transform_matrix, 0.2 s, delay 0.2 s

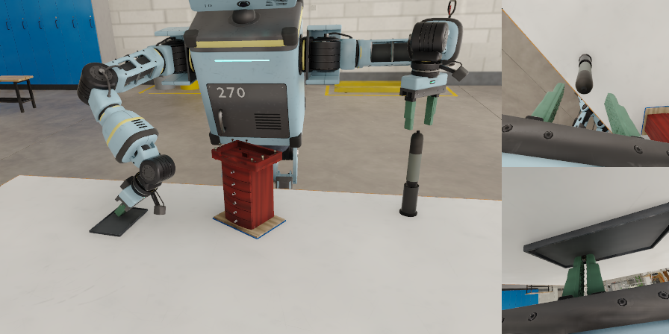R 462 -308 19, -13 -69 -71, 98 -19 0, 6. L 336 498 263, 0 0 -100, 64 -77 0, 62. Base. Camera 1406 286 575, -90 -20 -38, -20 98 -4
right matrix: 0.133 0.982 -0.130 0.462 0.696 -0.186 -0.694 -0.308 -0.706 0.002 -0.708 0.019; gripper: 0.006
left matrix: 0.765 0.643 0.002 0.336 0.643 -0.765 -0.002 0.498 0.000 0.003 -1.000 0.263; gripper: 0.062
base: 0.000 0.000 0.000

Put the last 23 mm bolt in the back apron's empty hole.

right matrix: 0.125 0.982 -0.138 0.462 0.725 -0.186 -0.663 -0.302 -0.677 -0.018 -0.735 0.046; gripper: 0.000
left matrix: 0.765 0.643 0.002 0.336 0.643 -0.765 -0.002 0.497 0.000 0.002 -1.000 0.263
